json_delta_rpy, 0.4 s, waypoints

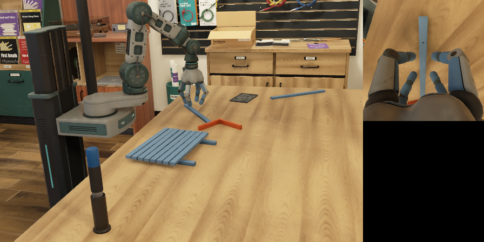R 425 255 815, 0 0 -100, 99 -13 0, 57, tips 0 -38 158, 38 0 157, 0 38 158, -38 0 157. Base. Camera 994 -1666 1400, -30 90 -32, 95 30 -5

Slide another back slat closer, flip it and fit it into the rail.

{"arm": {"position": {"x": -0.4, "y": -2.6, "z": -38.8}, "rotation": {"roll": 0.0, "pitch": 0.0, "yaw": -0.5}, "thumb": {"thumb_x": 0.0, "thumb_y": 0.2, "thumb_z": -0.1}, "index": {"index_x": -0.6, "index_y": 0.0, "index_z": -0.3}, "middle": {"middle_x": 0.0, "middle_y": 0.1, "middle_z": -0.2}, "ring": {"ring_x": -0.2, "ring_y": 0.0, "ring_z": -0.2}}}
